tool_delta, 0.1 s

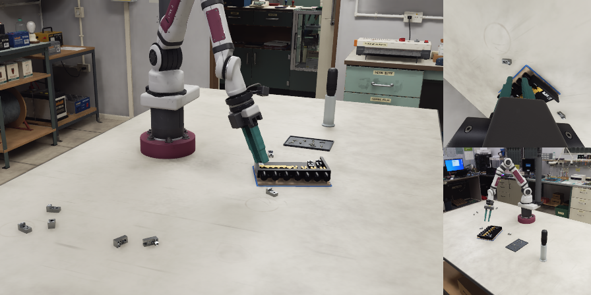R 105 452 1218, 36 93 -9, -52 28 81, 20. Camera 532, 0 33 94, 100 -1 0

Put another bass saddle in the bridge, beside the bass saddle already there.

R538464499501506475507
